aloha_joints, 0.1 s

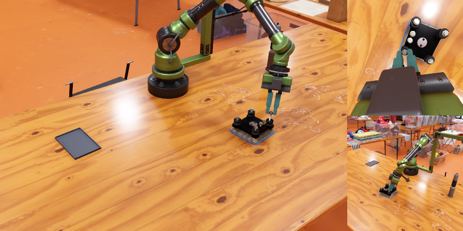R joints -62 45 -55 97 6 56 43, 452 114 84, 21 -29 -93, -79 -61 2, 14. Camera 1199 -852 815, -68 50 -54, 59 81 1
[-1.088, 0.792, -0.966, 1.698, 0.102, 0.986, 0.746, 0.14]

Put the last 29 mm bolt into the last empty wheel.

[-1.087, 0.798, -0.960, 1.701, 0.109, 0.975, 0.750, 0.00]
